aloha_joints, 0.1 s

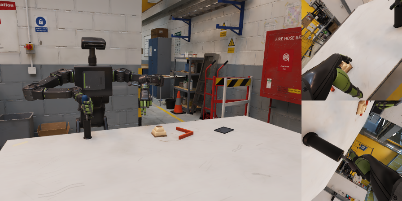R joints 71 40 -82 113 4 -61 -5, 602 -121 165, 86 -42 -28, 42 91 -8, 0, tips 64 96 79, 22 51 90, 5 46 85, -11 43 81, -29 49 76. L joints 72 66 -69 112 66 -65 33, 500 268 122, -1 0 -100, -97 26 1, 96, tips 15 11 123, 23 -104 125, 6 -104 125, -10 -40 66, -21 -40 60. Torso joints 324. Base. Camera 1844 -167 468, -92 33 -19, 34 94 1
[1.261, 1.147, -1.202, 1.963, 1.150, -1.143, 0.577, 1.00, 0.015, 0.011, 0.123, 0.023, -0.104, 0.125, 0.006, -0.104, 0.125, -0.010, -0.040, 0.066, -0.021, -0.040, 0.060, 1.238, 0.693, -1.430, 1.968, 0.065, -1.066, -0.083, 0.00, 0.064, 0.096, 0.079, 0.022, 0.051, 0.090, 0.005, 0.046, 0.085, -0.011, 0.043, 0.081, -0.029, 0.049, 0.076, 0.324, 0.000, 0.000, 0.000]

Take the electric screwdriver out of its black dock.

[1.261, 1.147, -1.202, 1.963, 1.150, -1.143, 0.578, 1.00, 0.015, 0.011, 0.123, 0.024, -0.104, 0.125, 0.006, -0.105, 0.125, -0.010, -0.040, 0.066, -0.021, -0.040, 0.060, 1.303, 0.695, -1.400, 1.994, 0.165, -1.102, -0.130, 0.00, 0.063, 0.096, 0.080, 0.022, 0.048, 0.086, 0.005, 0.045, 0.082, -0.012, 0.043, 0.077, -0.029, 0.048, 0.075, 0.324, 0.000, 0.000, 0.001]
